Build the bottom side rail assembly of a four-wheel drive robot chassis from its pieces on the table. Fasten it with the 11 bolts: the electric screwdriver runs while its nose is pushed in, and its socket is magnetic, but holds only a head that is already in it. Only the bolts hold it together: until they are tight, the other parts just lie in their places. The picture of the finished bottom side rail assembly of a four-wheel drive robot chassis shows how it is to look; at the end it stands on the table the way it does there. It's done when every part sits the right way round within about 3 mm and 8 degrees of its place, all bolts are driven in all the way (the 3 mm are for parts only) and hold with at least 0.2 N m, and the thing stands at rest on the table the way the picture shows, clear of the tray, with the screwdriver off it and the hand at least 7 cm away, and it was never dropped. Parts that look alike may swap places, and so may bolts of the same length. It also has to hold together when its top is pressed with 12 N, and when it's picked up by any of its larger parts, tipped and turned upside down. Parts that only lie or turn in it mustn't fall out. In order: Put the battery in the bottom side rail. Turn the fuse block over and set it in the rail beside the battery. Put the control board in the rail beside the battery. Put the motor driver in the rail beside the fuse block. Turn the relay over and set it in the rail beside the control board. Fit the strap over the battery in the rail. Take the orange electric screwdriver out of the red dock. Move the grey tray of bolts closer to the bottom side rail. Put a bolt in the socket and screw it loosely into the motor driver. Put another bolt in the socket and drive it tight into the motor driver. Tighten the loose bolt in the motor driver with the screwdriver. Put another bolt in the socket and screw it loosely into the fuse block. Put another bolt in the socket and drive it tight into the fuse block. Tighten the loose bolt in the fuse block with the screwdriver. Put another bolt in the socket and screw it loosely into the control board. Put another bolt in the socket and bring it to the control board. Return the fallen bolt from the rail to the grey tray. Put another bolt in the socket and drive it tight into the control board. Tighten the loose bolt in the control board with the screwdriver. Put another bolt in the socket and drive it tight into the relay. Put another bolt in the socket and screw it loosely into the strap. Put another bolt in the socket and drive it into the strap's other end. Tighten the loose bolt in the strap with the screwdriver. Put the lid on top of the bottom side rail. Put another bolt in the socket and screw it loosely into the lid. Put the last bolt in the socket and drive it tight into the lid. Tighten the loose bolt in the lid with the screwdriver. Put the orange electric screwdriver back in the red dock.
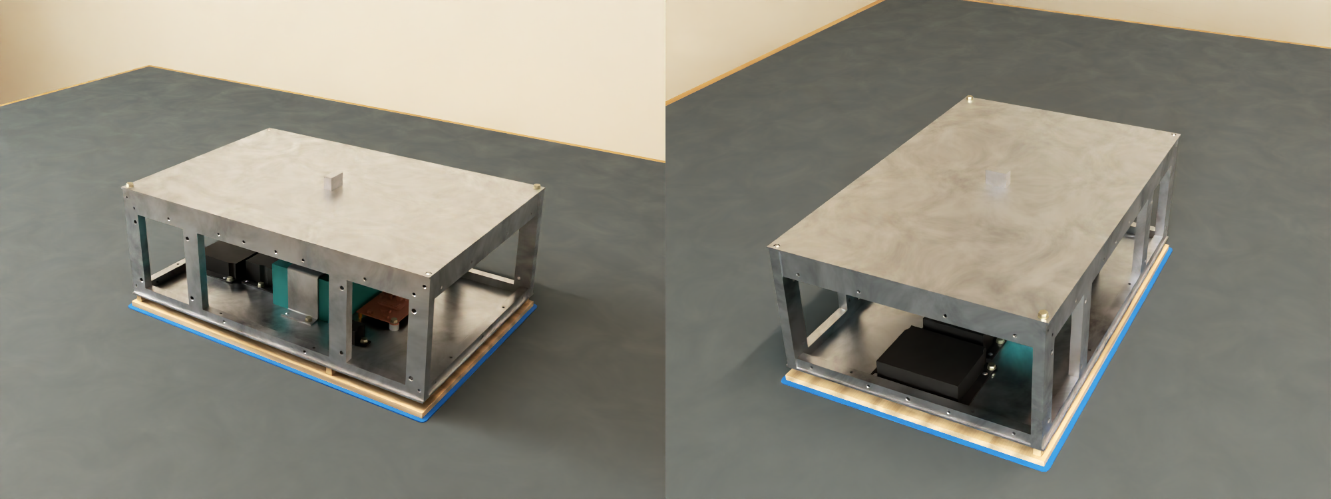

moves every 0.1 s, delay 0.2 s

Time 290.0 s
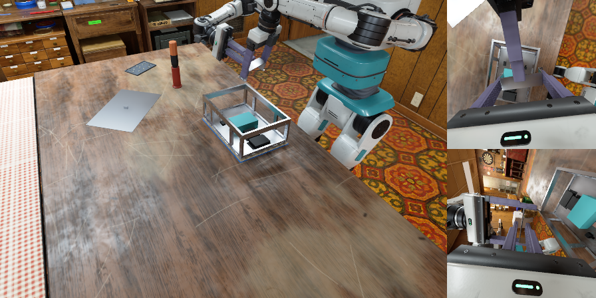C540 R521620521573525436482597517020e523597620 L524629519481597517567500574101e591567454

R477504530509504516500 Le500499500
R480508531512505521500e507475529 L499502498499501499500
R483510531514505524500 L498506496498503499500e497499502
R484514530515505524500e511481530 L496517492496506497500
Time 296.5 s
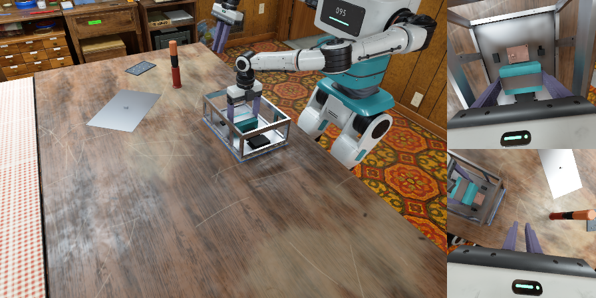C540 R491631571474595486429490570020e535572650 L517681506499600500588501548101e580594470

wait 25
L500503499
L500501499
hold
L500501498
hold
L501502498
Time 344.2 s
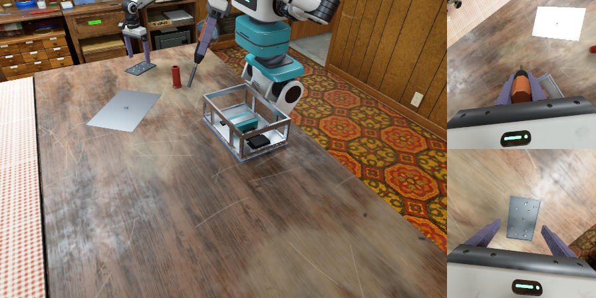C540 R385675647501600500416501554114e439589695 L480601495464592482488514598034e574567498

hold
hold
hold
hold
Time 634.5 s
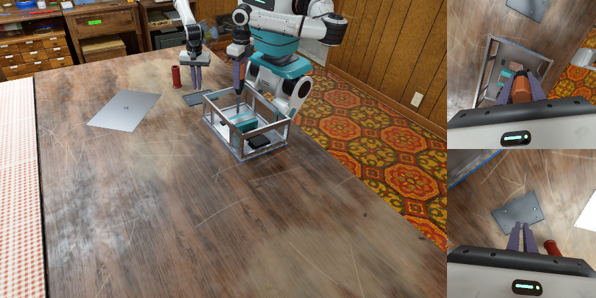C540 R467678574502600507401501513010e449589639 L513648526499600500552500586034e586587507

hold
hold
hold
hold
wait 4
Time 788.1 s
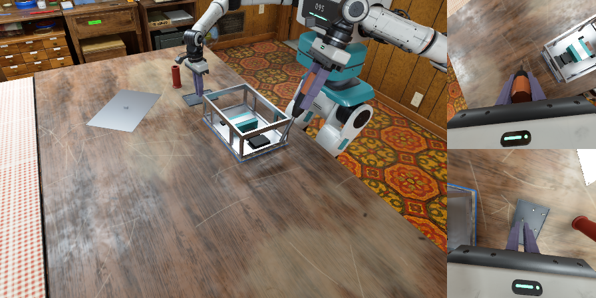C540 R471679564506600504444501583011e507591622 L552616440464592481485514598034e647581443

R521464477501525501510
R524467475501528501500
R526469473500530502511
R526472472500531502500
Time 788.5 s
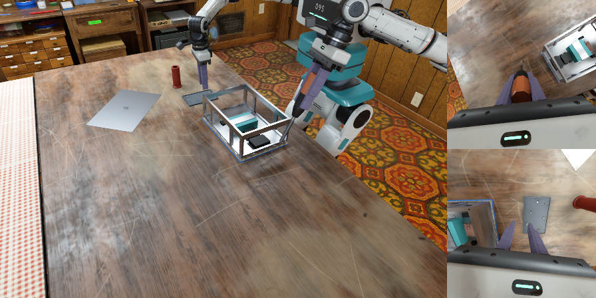C540 R477663556505600503472499596036e507582620 L552616440464592481485514598034e647581443

R526475471500532501511
R526481471500532501500
R526487471500533501504
R526494471500533501500
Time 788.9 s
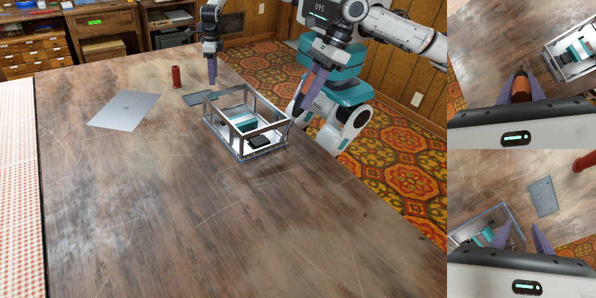C540 R489651544503600501518499598058e509575613 L552616440464592481485514598034e647581443

R526499471500533501500
R527504472500532501500
R526510473499531501500
R522518476499527501500e509502478
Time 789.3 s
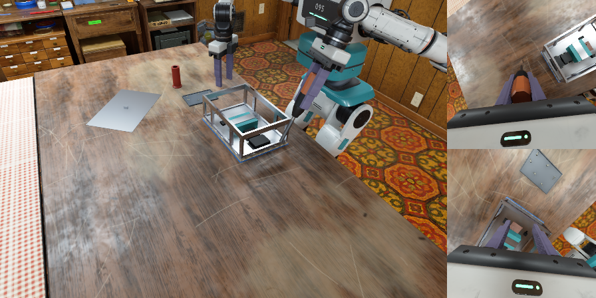C540 R502648529501600500567500574062e513571601 L552616440464592481485514598034e647581443

R517524482499521500500
R510529490499512500500
R504531497500505500500
R501532499500502500500
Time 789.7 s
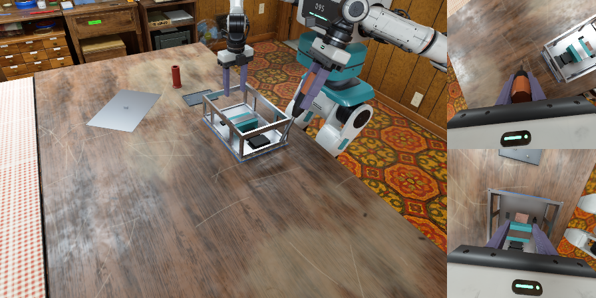C540 R510655520499600499588501548062e516572594 L552616440464592481485514598034e647581443

R500531499
R500531499
R500528499
R500521500
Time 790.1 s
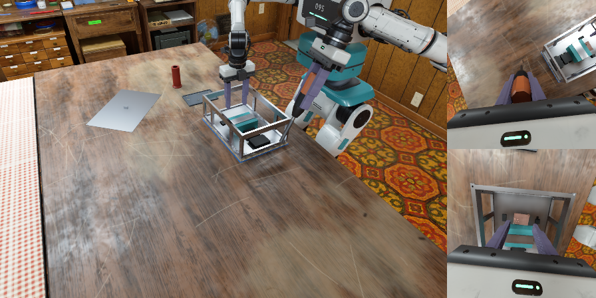C540 R511670519499600499590501543062e516582590 L552616440464592481485514598034e647581443

R500512501
R500505501
hold
R500500500
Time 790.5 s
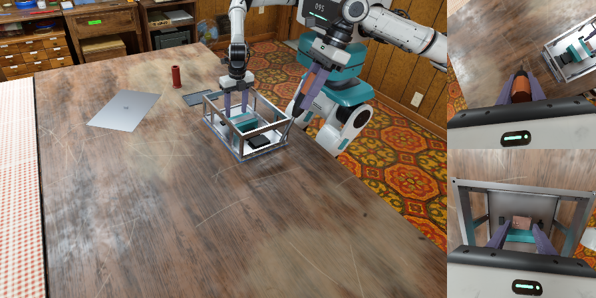C540 R511678519499600499590501543062e516585590 L552616440464592481485514598034e647581443

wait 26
R500503500
R499506500
R500508500
R500508500
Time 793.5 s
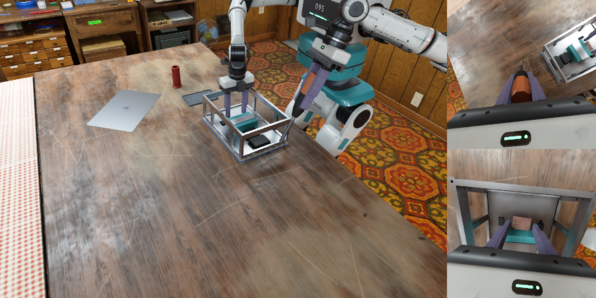C540 R511679519499600499590501543062e517586589 L552616440464592481485514598034e647581443

R500507500
R500505501
R500504501500499500500
R500503500
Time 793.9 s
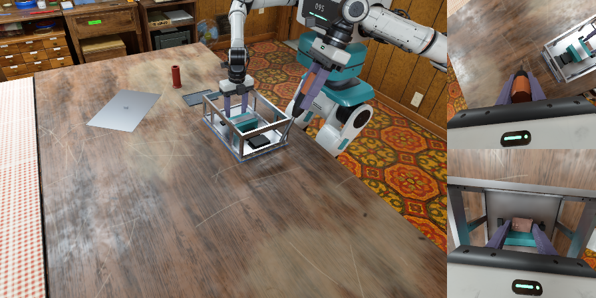C540 R511682519499600499590501543062e517588589 L552616440464592481485514598034e647581443

R500502499
hold
hold
hold
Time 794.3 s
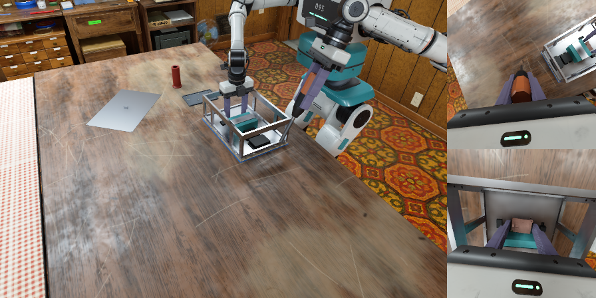C540 R511683519499600499590501544062e517589589 L552616440464592481485514598034e647581443

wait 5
R500500501500500500497
hold
hold
hold
R500500500500500500497
hold
R500500500500500500497
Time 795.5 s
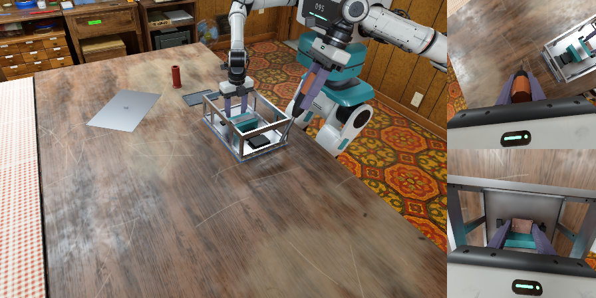C540 R511683519499600499590501544056e517589589 L552616440464592481485514598034e647581443

hold
R500500500500500500497
hold
hold
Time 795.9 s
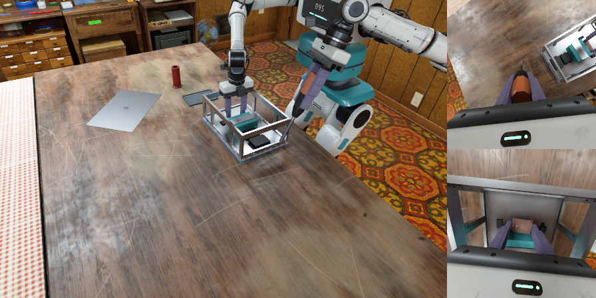C540 R511683519499600499590501544054e517589589 L552616440464592481485514598034e647581443

hold
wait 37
R500499500
hold
hold
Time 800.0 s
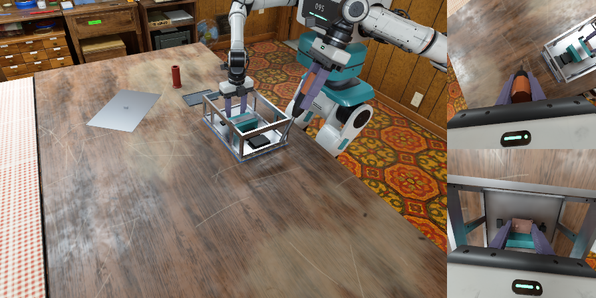C540 R511683519499600499590501544054e517589589 L552616440464592481485514598034e647581443

R500499500
hold
hold
hold
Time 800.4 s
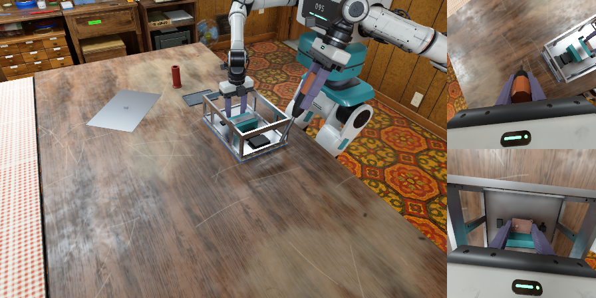C540 R511683519499600499590501544054e517588589 L552616440464592481485514598034e647581443

R500499500500499500500
R500499500500498500500
R499500500500498500500
R499500500500498500500
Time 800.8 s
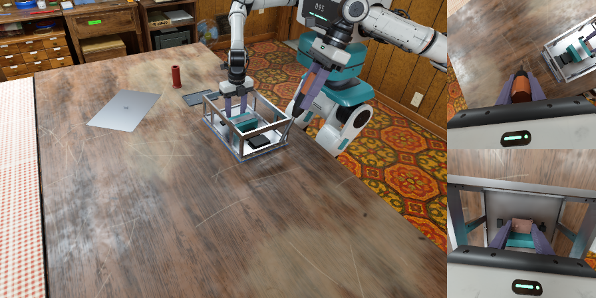C540 R511683519500600499589501545054e517588589 L552616440464592481485514598034e647581443

R499500500499498501500
R500500500499498501500
R500500501500498500500
hold
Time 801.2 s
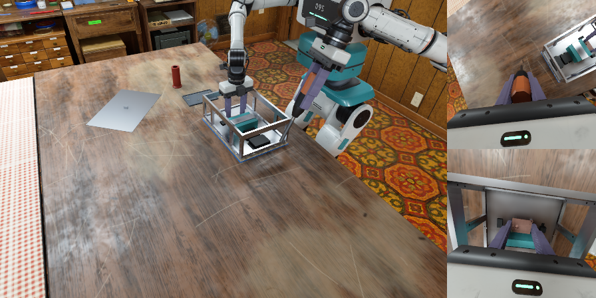C540 R510683519499600499588501548054e517588589 L552616440464592481485514598034e647581443

R500500500
R500500500
hold
hold
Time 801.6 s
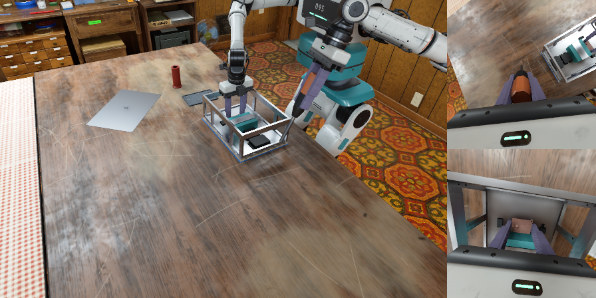C540 R510683519499600499587501549054e517588589 L552616440464592481485514598034e647581443

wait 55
R500501500
hold
R500501500
hold
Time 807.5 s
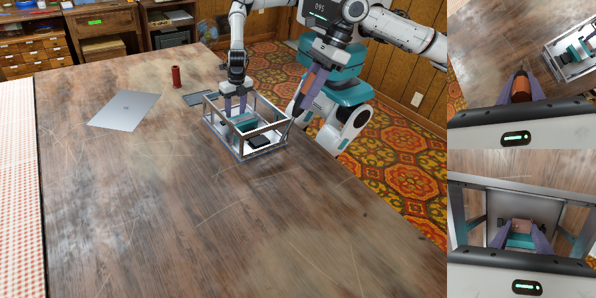C540 R510683519499600499587501549054e517589589 L552616440464592481485514598034e647581443

hold
hold
hold
hold
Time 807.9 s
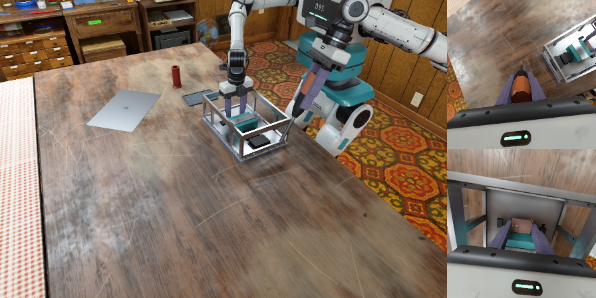C540 R510683519499600499587501549054e517589589 L552616440464592481485514598034e647581443

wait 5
R501500500500500500496
R501500500500500500509
R500500500500500500514
hold
R500500500500500500508
R500500500500500500497
